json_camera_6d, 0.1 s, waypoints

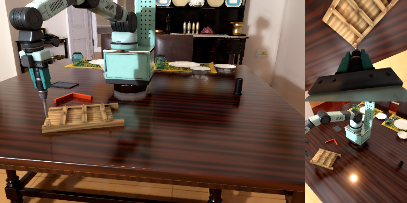R -390 -61 904, 5 91 42, 92 12 -38, 31. Camera 429, 1 -94 -33
{"arm": {"position": [-0.390, -0.061, 0.904], "rotation": [0.394, -0.403, 0.826, 0.917, 0.120, -0.379], "gripper": 0.031}}

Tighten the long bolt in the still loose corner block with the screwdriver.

{"arm": {"position": [-0.389, -0.056, 0.902], "rotation": [0.398, -0.400, 0.826, 0.917, 0.144, -0.372], "gripper": 0.000}}
